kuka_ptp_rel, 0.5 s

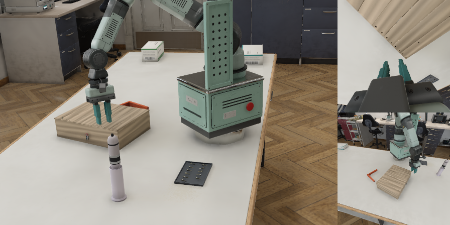R joints -48 50 30 105 -24 34 93, 130 426 129, -16 3 -99, -5 -100 -2, 28. Camera -1368 1002 772, 81 -46 -37, -51 -86 -5

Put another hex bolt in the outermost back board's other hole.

PTP_REL {A1 4.28, A2 5.23, A3 10.88, A4 8.30, A5 2.80, A6 -1.29, A7 -8.62}
